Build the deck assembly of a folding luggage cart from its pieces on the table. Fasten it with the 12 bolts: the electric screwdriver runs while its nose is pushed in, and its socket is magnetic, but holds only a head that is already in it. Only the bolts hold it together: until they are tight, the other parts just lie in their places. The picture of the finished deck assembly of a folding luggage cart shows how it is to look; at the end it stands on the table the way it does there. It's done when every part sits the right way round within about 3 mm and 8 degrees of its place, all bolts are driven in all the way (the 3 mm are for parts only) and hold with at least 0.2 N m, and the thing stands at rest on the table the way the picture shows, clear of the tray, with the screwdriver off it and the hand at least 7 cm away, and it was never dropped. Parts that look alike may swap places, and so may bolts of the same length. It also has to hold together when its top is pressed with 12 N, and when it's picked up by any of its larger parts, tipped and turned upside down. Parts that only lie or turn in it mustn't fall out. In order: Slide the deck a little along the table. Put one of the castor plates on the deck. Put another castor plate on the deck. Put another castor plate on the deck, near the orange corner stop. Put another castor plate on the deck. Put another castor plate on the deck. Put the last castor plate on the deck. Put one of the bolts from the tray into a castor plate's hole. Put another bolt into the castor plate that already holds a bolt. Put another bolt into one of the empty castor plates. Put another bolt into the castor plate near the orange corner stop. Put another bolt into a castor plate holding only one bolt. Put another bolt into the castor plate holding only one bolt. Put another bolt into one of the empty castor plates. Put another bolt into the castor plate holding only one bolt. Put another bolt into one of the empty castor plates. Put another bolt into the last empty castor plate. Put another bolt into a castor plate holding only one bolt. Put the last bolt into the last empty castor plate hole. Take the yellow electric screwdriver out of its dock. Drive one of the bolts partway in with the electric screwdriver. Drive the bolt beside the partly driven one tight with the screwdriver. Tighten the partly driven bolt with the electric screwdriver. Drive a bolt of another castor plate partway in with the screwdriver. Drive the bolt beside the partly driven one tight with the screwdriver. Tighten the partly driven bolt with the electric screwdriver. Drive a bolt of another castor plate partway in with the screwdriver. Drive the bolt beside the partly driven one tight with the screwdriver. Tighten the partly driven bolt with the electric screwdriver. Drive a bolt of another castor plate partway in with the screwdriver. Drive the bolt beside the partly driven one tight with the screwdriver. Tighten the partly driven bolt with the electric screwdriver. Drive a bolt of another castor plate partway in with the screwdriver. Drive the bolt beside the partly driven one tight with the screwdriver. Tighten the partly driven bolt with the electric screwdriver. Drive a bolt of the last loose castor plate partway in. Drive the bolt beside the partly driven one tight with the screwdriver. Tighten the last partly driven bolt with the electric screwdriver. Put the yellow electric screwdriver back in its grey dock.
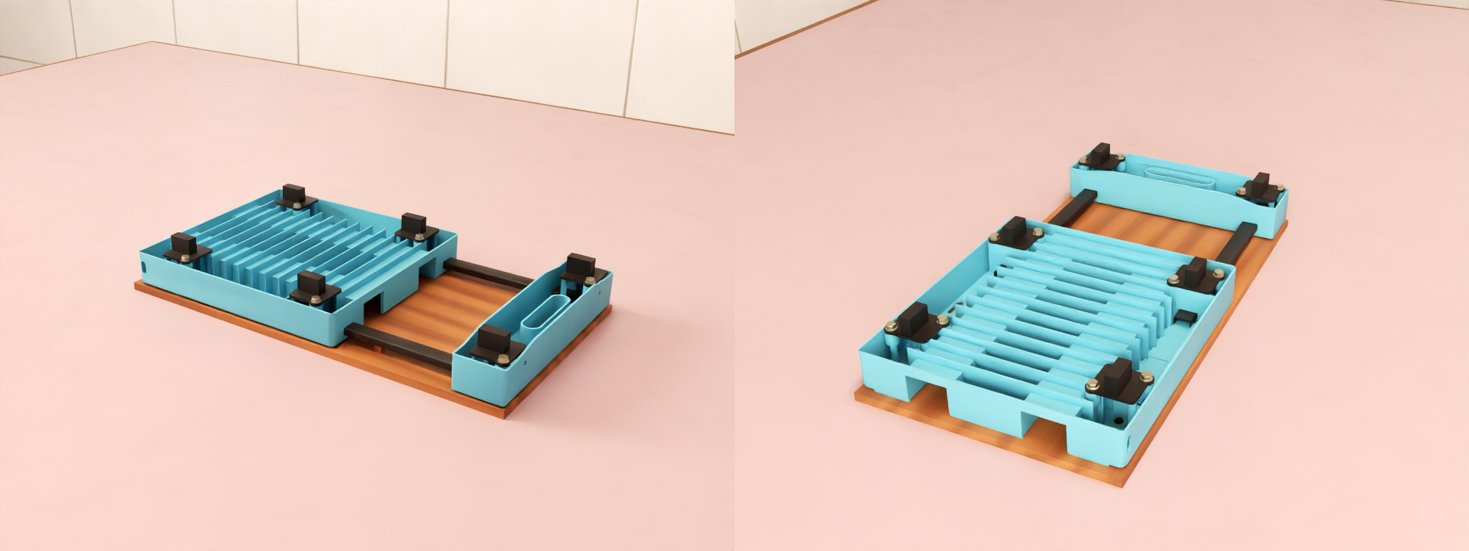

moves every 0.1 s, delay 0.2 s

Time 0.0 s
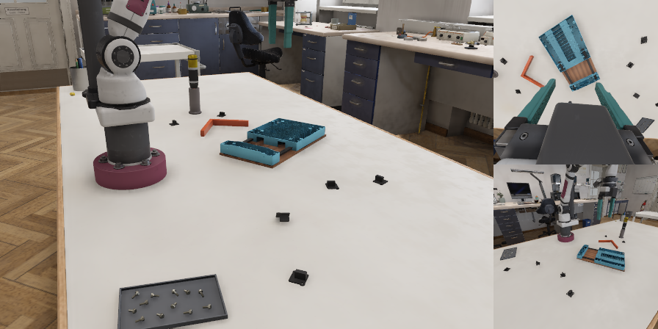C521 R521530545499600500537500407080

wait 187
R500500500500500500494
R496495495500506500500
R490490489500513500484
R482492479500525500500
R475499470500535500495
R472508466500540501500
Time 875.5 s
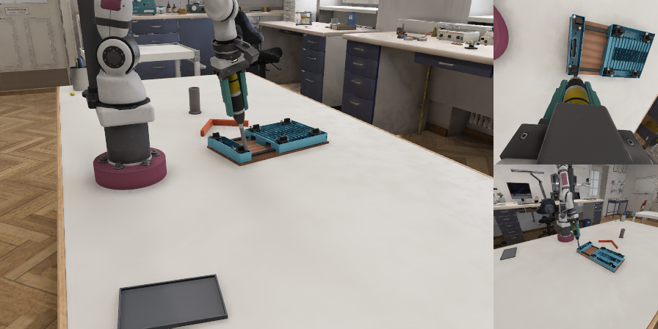C521 R495566512514597521580477555034

R500501500
R501501501498500503500
R503500503497500505500
R505500504496500506500
R506500505495500507500
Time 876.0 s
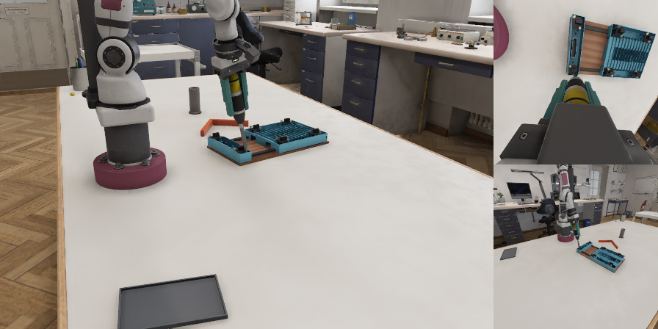C521 R495566512512597520580478556034

R507500505495500508500
R508500505496500507500
R508500505496500507500
R506501504497500505500
hold
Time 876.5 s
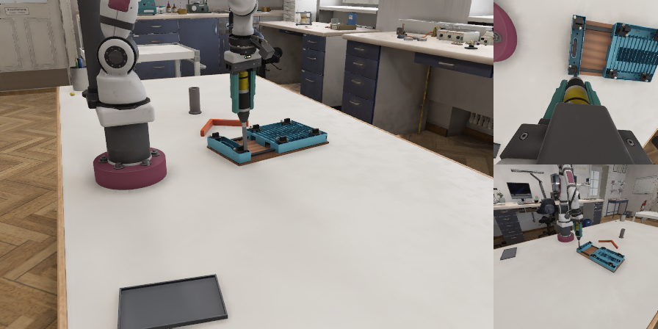C521 R498565514499599512582494557034

R501501501
R501502501
R501503501
R500504501
hold
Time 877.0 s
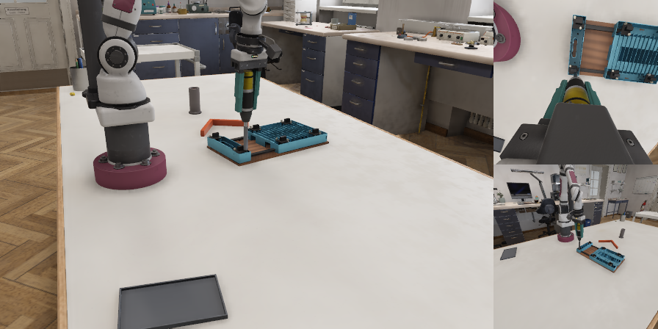C521 R499566515494599508582500557034

hold
R501502501
hold
hold
hold
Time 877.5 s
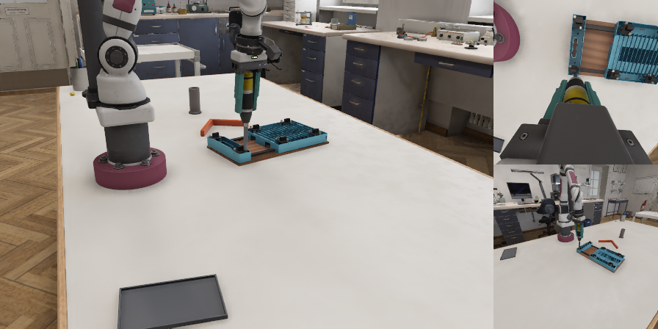C521 R499566515494600508582500557034

R501503501
hold
hold
hold
hold
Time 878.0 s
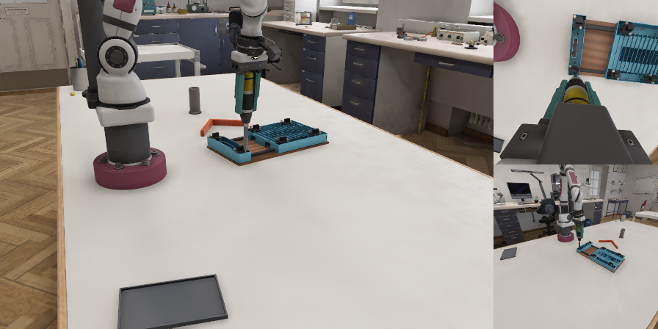C521 R499567515494599508582500557034

hold
hold
hold
hold
hold
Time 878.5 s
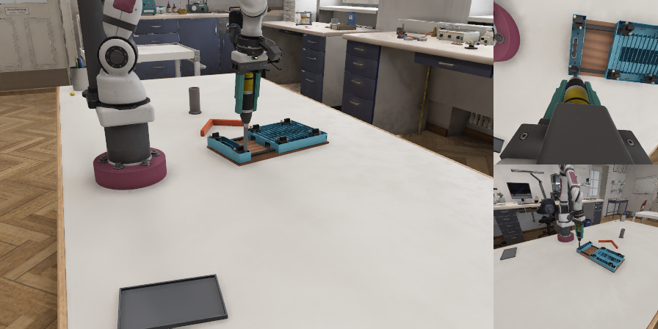C521 R499567515494599508582500557034

R501503501
R501504500
R500505500
hold
R501504501500500499500
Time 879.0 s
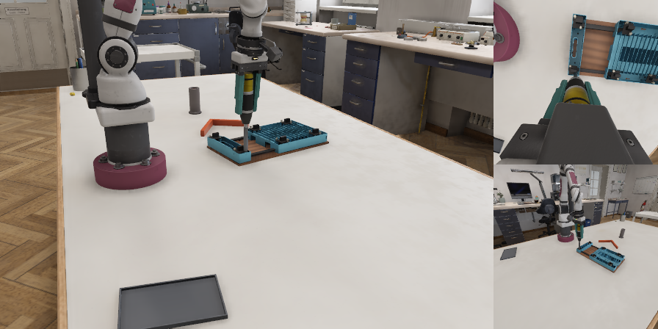C521 R499567515494599508582500557034

R501504501
hold
hold
hold
hold
